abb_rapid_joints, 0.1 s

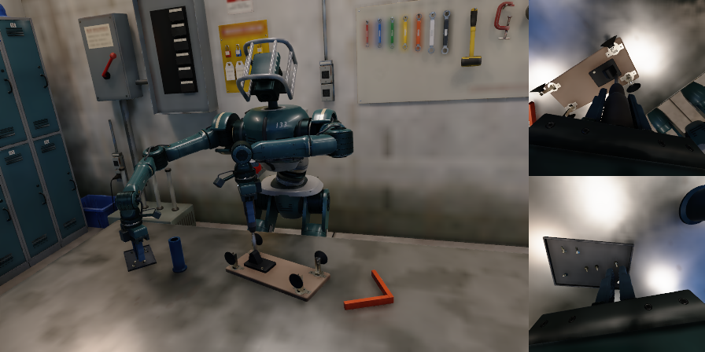R joints 81 40 -93 60 -92 79 -134, 580 -332 32, 0 0 -100, 44 90 0, 10. L joints 97 21 -92 86 -83 92 5, 489 61 172, 0 2 -100, -86 -51 -1, 36. Torso joints 319. Base. Camera 1493 541 677, -87 -36 -32, -35 93 -10
T_ROB_R: MoveAbsJ [81.2,40.4,-92.8,60.3,-91.6,79.3,-133.8], vmax, fine, tool0;
T_ROB_R: g_MoveTo 9.6;
T_ROB_L: MoveAbsJ [97.4,20.8,-91.9,85.7,-83.5,92.2,5.4], vmax, fine, tool0;
T_ROB_L: g_MoveTo 35.9;
Set_torso [319.5];
Set_base [0.0,0.0,0.0];

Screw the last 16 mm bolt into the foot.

T_ROB_R: MoveAbsJ [81.2,40.3,-92.8,60.1,-91.6,79.3,-133.9], vmax, fine, tool0;
T_ROB_R: g_MoveTo 9.8;
T_ROB_L: MoveAbsJ [97.0,21.3,-91.9,86.0,-83.5,91.7,5.3], vmax, fine, tool0;
T_ROB_L: g_MoveTo 0.0;
